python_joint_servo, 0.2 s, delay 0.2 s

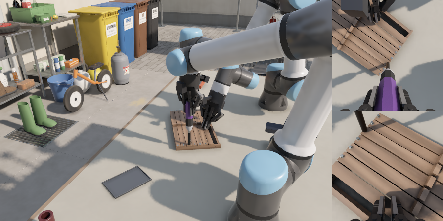R joints 35 11 143 178 80 -23, 322 -19 813, 22 38 -90, 87 -50 1, 9. L joints 25 -10 122 112 90 88, 357 133 957, 0 -1 -100, -89 46 0, 27. Camera 72 1046 1454, 34 -82 -47, -93 -38 -2
right.servo_j([0.612, 0.200, 2.488, 3.111, 1.389, -0.403])
right.gripper.move(0.009)
left.servo_j([0.435, -0.177, 2.123, 1.947, 1.565, 1.532])
left.gripper.move(0.027)

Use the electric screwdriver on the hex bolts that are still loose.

right.servo_j([0.615, 0.226, 2.489, 3.134, 1.394, -0.401])
left.servo_j([0.435, -0.180, 2.118, 1.939, 1.566, 1.532])
left.gripper.move(0.017)
